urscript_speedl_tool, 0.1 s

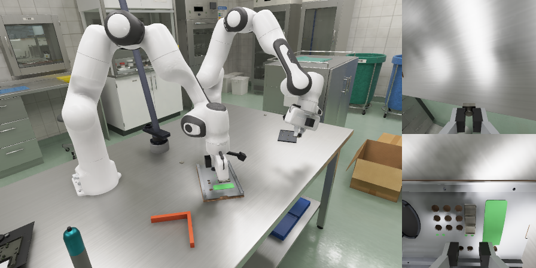R 44 534 804, 2 100 2, 13 2 -99, 25. L 432 481 1025, -30 90 -32, 82 41 40, 9. Camera 585, -2 41 91, 100 5 0

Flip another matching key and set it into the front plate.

speedl(in_tool([0.011, 0.006, -0.109, 0.53, 0.58, 0.22]), a=5) # right
rq_move(177) # right
speedl(in_tool([-0.003, -0.218, 0.072, 0.60, -0.17, 0.06]), a=5) # left
rq_move(255) # left
